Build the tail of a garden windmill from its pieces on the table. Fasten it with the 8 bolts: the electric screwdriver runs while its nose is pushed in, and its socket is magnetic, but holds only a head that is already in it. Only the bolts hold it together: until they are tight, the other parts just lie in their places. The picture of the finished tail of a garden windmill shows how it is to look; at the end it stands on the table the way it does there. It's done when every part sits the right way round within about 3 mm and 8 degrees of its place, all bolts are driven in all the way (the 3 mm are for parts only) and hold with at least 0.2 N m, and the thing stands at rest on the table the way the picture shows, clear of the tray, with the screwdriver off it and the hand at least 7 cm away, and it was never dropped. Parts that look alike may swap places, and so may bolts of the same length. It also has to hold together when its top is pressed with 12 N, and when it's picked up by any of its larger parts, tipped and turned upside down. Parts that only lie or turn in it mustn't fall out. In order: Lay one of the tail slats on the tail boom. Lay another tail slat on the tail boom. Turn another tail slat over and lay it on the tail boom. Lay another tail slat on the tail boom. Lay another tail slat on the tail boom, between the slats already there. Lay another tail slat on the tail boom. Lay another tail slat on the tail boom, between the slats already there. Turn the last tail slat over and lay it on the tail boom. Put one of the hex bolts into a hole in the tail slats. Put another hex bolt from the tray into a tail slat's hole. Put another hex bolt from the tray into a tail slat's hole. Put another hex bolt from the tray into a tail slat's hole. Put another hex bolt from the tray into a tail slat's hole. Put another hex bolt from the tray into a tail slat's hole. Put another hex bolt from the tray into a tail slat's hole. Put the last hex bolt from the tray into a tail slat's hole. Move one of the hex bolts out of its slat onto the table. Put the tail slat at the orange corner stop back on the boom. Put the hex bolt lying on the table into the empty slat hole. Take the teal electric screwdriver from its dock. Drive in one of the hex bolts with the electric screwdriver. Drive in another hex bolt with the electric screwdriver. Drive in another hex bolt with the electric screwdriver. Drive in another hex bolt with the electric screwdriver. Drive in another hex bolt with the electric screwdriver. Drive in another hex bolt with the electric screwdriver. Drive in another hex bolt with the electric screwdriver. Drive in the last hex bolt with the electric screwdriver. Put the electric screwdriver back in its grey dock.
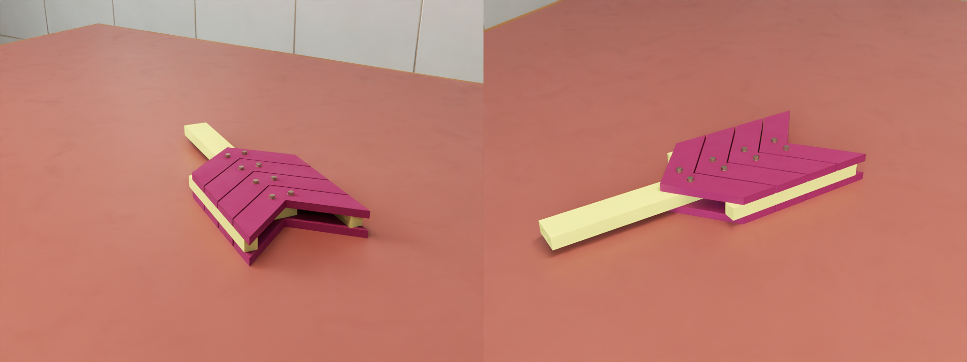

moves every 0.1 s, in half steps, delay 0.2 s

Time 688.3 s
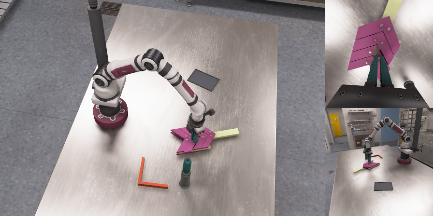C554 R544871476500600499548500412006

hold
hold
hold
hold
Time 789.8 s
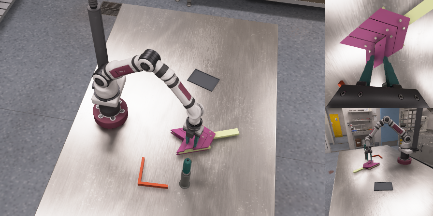C554 R541868470501600499587499451027

R500512497
R500510500
R500508503
R501504504
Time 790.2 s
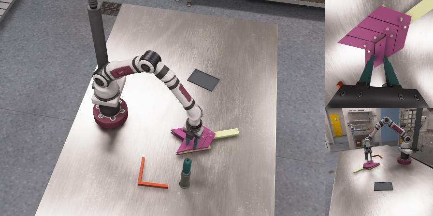C554 R541870470501600499587499451027

R501502502
R500502500
R500502500
R500500500500500500514
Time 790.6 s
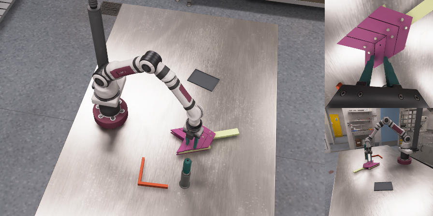C554 R541871470501600499587499451027

R500500500500500500508
hold
hold
hold
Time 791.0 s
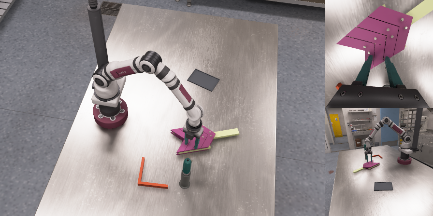C554 R541872470501600499587499451035

hold
hold
hold
hold
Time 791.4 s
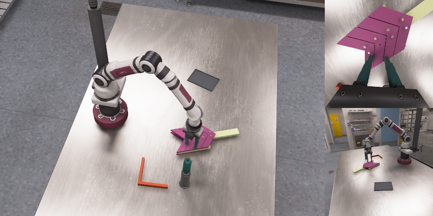C554 R541872470501600499587499451035

hold
hold
hold
hold
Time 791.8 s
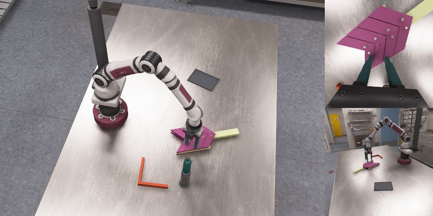C554 R541872470501600499587499451035

hold
hold
hold
hold
hold
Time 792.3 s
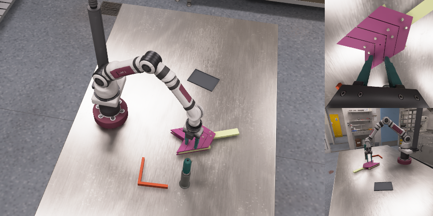C554 R541872470501600499587499451035

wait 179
R501494502
R501488502500500500480
R501474494498500501500
R500462484495498504500
R501462469489494506500
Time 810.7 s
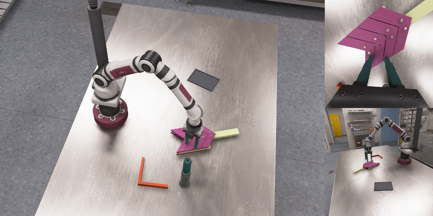C554 R541870470501600499587499451035

R502474455485492507500
R503508449482492509500
R503542449482492509500
R503556459486492508500
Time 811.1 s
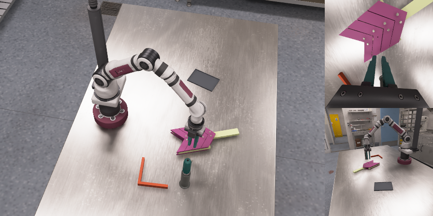C554 R541863463497599490589498455015

R505552471489494506500
R503534485
hold
hold
